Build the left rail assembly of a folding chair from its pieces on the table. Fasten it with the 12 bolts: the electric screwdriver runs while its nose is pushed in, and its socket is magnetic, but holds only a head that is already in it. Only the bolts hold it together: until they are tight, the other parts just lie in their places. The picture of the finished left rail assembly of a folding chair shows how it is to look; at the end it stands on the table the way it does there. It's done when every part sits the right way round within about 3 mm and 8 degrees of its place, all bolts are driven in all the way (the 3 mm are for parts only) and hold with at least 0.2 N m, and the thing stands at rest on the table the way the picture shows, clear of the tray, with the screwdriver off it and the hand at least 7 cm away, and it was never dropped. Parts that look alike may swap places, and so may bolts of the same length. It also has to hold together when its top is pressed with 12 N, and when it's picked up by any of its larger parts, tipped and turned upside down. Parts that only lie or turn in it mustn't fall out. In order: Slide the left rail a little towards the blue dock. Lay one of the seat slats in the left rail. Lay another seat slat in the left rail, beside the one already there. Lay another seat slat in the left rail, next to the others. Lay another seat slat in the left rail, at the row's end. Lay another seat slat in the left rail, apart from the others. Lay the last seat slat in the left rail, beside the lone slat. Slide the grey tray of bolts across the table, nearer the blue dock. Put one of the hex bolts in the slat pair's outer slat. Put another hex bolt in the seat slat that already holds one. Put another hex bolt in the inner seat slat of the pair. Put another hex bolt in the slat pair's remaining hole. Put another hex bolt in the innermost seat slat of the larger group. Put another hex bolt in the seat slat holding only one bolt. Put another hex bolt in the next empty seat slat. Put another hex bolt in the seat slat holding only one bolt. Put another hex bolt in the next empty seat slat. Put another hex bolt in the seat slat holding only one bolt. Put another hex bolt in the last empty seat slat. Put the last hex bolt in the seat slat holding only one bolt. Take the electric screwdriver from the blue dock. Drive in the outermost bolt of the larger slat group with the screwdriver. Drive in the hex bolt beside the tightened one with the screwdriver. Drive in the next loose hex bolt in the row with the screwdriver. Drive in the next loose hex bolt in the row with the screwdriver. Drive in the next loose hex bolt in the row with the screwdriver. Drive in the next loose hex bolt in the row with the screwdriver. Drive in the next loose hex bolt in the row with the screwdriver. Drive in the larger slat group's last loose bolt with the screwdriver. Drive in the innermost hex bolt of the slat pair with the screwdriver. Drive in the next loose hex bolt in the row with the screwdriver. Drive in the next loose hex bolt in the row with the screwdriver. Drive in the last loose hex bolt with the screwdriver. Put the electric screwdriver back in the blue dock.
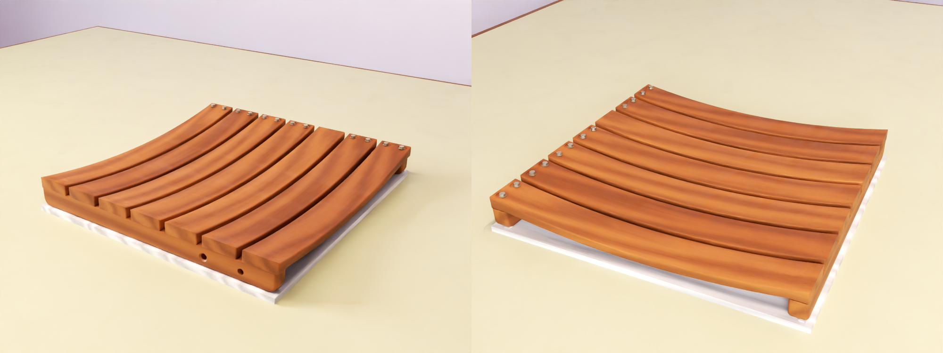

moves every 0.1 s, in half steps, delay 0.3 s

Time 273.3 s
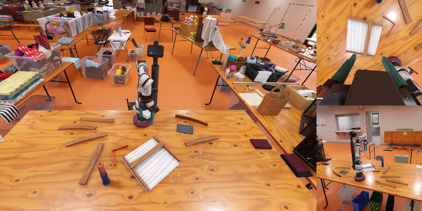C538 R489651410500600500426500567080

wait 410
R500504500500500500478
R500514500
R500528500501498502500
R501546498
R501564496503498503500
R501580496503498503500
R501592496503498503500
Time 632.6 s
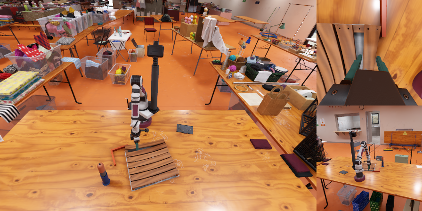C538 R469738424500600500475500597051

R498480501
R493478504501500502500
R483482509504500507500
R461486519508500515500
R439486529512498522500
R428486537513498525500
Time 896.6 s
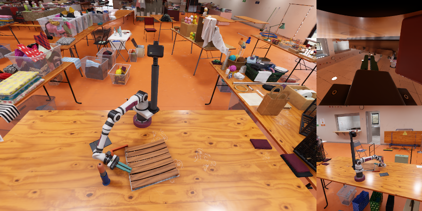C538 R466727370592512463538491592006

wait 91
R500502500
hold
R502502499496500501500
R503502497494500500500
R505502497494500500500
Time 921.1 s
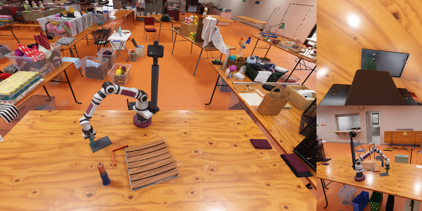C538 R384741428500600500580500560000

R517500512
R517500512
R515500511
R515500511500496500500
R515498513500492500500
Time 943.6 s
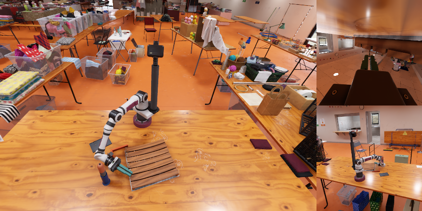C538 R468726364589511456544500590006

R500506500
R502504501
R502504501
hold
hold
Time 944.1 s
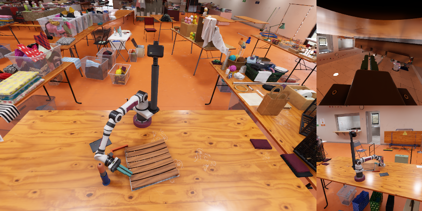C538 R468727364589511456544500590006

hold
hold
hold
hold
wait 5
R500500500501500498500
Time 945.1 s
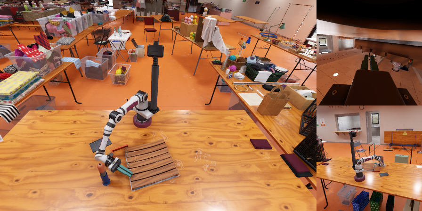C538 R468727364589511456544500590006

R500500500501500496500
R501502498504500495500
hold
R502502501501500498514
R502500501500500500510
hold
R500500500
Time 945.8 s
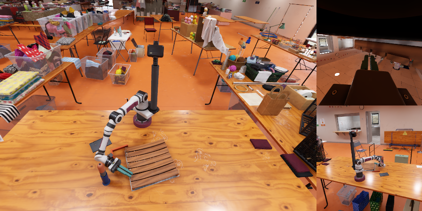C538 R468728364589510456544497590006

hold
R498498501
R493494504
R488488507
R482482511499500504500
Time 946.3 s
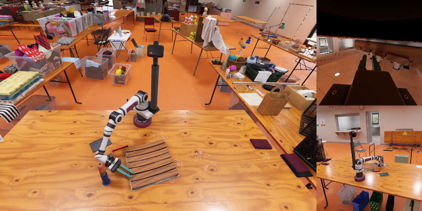C538 R468728364589510456544497590016

R471480518498498514500
R457482531499494525500
R441490549497490539500
R427502561495484551500
R416512570492480560500
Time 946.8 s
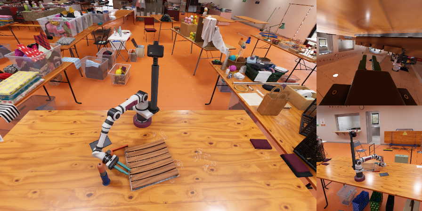C538 R463724367589515456544501590016

R408518574493476565500
R407520578495472565500
R406520580495468565500
R406516582495464565500
R406514582498462562500
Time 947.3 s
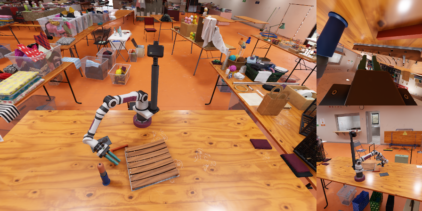C538 R443726384577554467524524594016

R406512580500460561500
R406510580503458559500
R406510580506456556500
R406510580507454552500
R410510577507454546500
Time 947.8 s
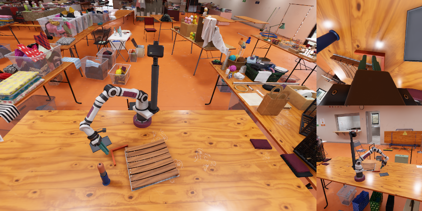C538 R418730406545588483478529593016

R416510570508458542500
R432514557508468534500
R450518541507476525500
R470518522504486514500
R484514510502492507500
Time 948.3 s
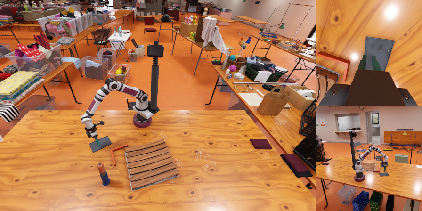C538 R396733425509600497437508577016

hold
hold
hold
hold
hold
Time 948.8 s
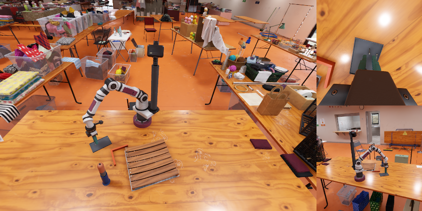C538 R390736430501600500429501571016

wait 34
R500502500500500500494
R500508500
R500516500
R500522500
R500522500
R500516500
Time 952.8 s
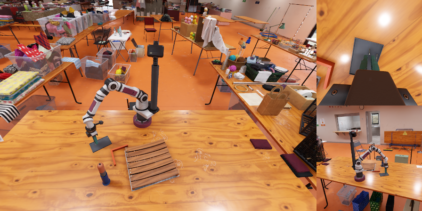C538 R390737429501600500429500571010

R500510500
hold
hold
R500500500500500500490
hold
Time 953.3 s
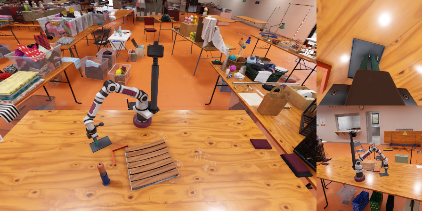C538 R390741429501600500429500571010

hold
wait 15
R500496500
R502490499
R509480492499504498500
R517472484498508493500
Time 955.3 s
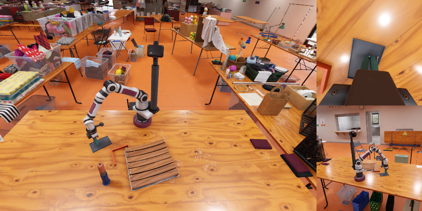C538 R390741429501600500429500571006

R534466471496518484500
R553468458492526477500
R570478442491534468500
R582486429489540461500
R590490425489544455500
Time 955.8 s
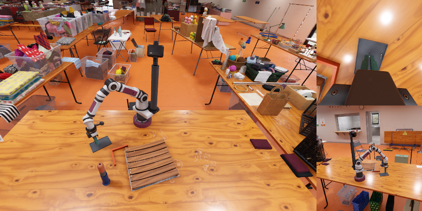C538 R394736426505600498434505575006

R594490424489546453500
R592488424491544449500
R593484422494542446500
R592482417494540444500
R591482415497540443500
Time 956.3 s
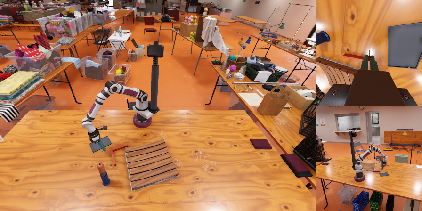C538 R415731409535592484470527592006

R588482416499538441500
R590482419500536439500
R590482419500532439500
R587484422502530440500
R582486425502528440500
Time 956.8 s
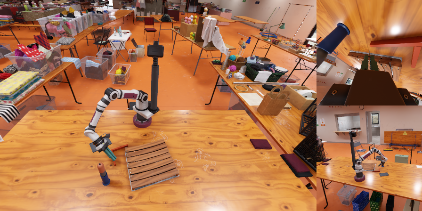C538 R442726385568563463524529593006

R577486427504526440500
R565492436503520449500
R553502449502516459500
R536512465500512473500
R521516479500508485500
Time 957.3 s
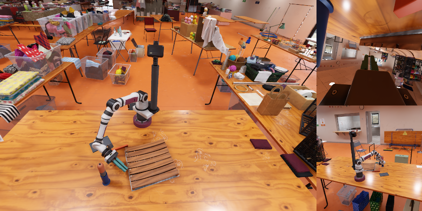C538 R461722367580529448552508585006

R509514492500504494500
R502510499
hold
hold
hold
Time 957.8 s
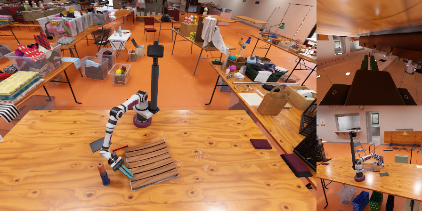C538 R470725359580511441560494580006

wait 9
R498500499499500498500
R498498499497500495500
R498498499497500495500
R498500499499500496500
R498504499
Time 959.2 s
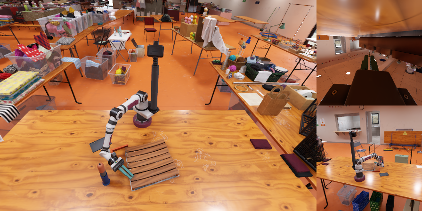C538 R470725359580510441560494580006

R500508500
R500508500
R500506500
R500504500
R502506501
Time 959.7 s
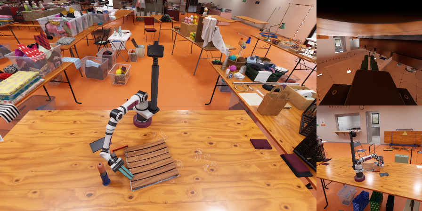C538 R470726359580508441559493580006

hold
hold
hold
hold
hold
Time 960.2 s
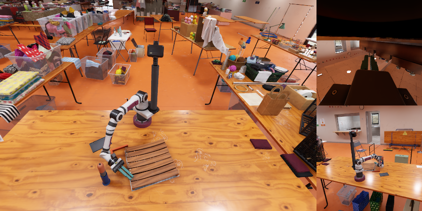C538 R470727359580508441560493580006

hold
hold
hold
hold
hold
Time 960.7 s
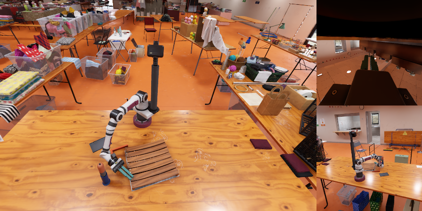C538 R470727359580508441560493580006

hold
hold
hold
hold
hold
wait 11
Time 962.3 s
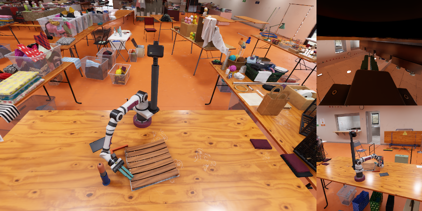C538 R470727359580508441560493580006

hold
hold
hold
hold
hold
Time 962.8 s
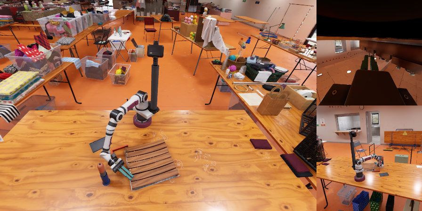C538 R470727359580508441560493580006

hold
hold
hold
hold
hold
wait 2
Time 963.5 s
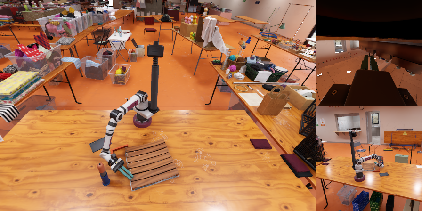C538 R470727359580508441560493580006

hold
R500502500
R500504500
R500504500500500500515
R500502500500500500510
hold
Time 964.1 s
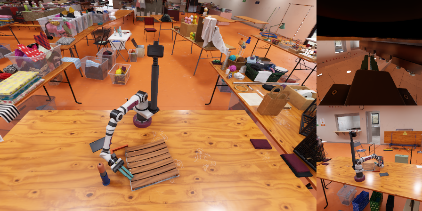C538 R470727359580508441560493580006

hold
hold
hold
hold
R497498503
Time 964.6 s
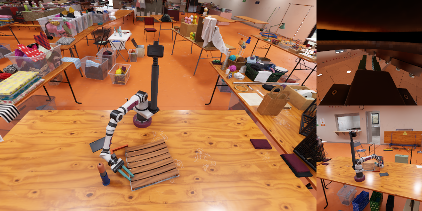C538 R470728359580508441559493580016

R492494506
R489486509
R485482514498498506484
R481480521496496513500
R475482532490492524500
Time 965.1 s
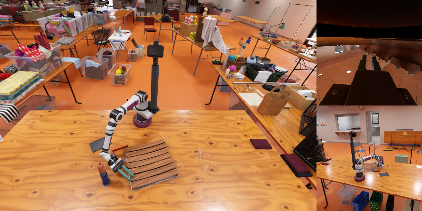C538 R468727360580508441560493580016

R472486544484486537500
R467496553480482546500
R465504560475478553500
R464508562472472556500
R464512562474468559500
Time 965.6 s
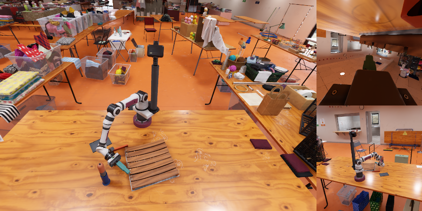C538 R463723367581518444556509583000

R464512562474466557500
R462510564475464555500
R462510562475460553500
R463508560476458551500
R463508560478456550500
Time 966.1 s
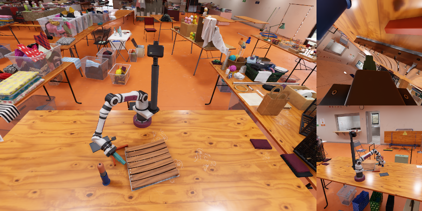C538 R454725383577545455521549584000

R461508559478454550500
R459508559482450547500
R459508559482448545500
R458510560482448545500
R458510562485446543500
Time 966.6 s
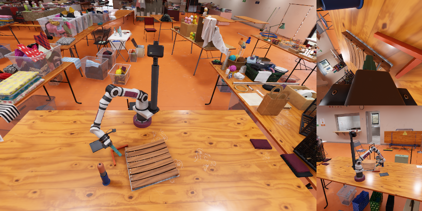C538 R444727399564569467466564569000

R458508560488444540500
R458506560488442538500
R458506560491440537500
R458506560493438536500
R458506560494438534500
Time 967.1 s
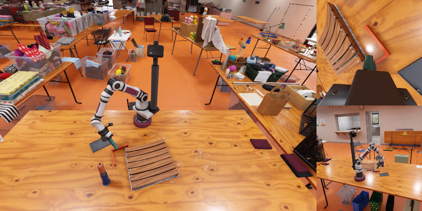C538 R432729416544588482416548526000

R458506560494438532500
R458506560497436530500
R457504560498434529500
R457504560500436527500
R459508559501438523500
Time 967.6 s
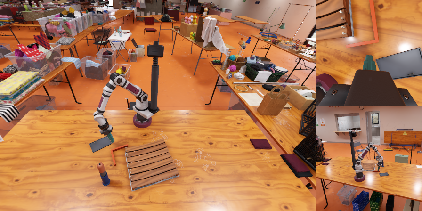C538 R423731430525596492405523478000

R465510552502446520500
R470512543504456516500
R479514529503470511500
R489514515502482507500
R496510507501492504500
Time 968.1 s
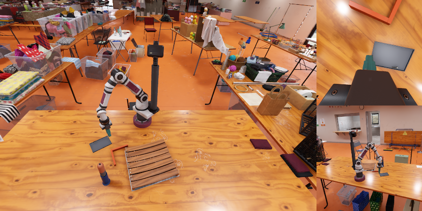C538 R412732445506600499428504430000

hold
hold
hold
hold
hold
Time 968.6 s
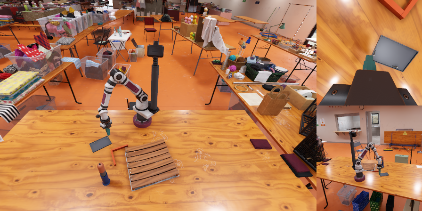C538 R409735449501600500440500420000

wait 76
R500504500
R500512500
R500520500
R500524500
R500520500
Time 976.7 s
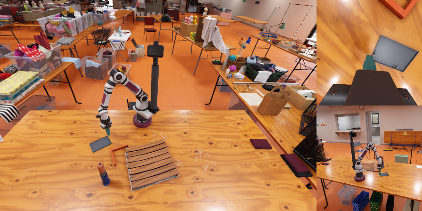C538 R409736449500600500440500420000

R498512499
R497504497
R495500494
R494498492
R493500489
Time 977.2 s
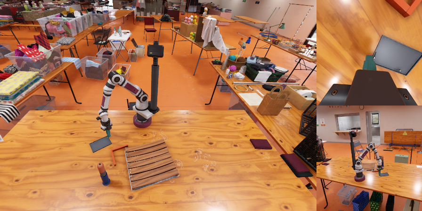C538 R409740449501600500440500420000

R491500489
R493500489
R493500489
R495502490
R496498493
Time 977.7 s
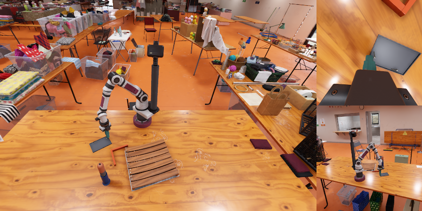C538 R407740447500600500440500420000

R499488498
R502478501
R502474501
R500478500
hold
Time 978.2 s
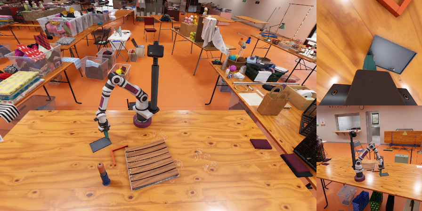C538 R406739445500600500440500420000

hold
R500500500
hold
hold
hold
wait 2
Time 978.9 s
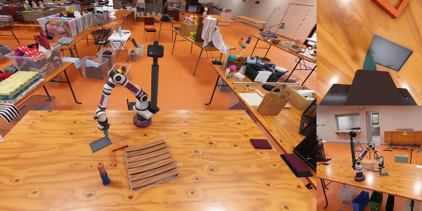C538 R406735445500600500440500420000

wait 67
R500500500500496500516
R499500498500490500500
R495500494500482500500
R492502491500472500500
R488504490500466500500
R488504490500462500500
R490502491500466500500
R494502492500476500500
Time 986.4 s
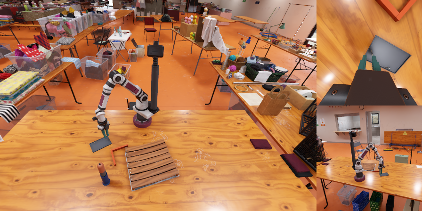C538 R405735444500600500450500413016

R495500494499486502500
R499500498499492502500
R500500500500498500500
hold
hold
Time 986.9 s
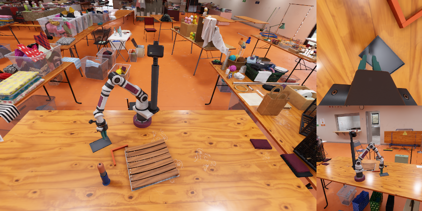C538 R403736442500600500475500403016

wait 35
R500500500500500500494
R500506500
R499512502
R501520502
R501524502
